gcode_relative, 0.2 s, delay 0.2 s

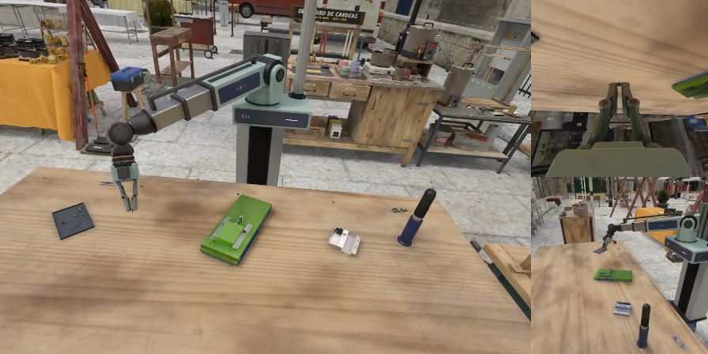R 630 -392 92, 49 19 -85, -35 94 1, 6. Base. Camera 1270 -1 686, -82 3 -57, -1 100 8

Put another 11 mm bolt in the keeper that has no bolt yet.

G91 G1 X10.2 Y44.9 Z2.0 A-3.2 B6.1 C5.5 S0.1
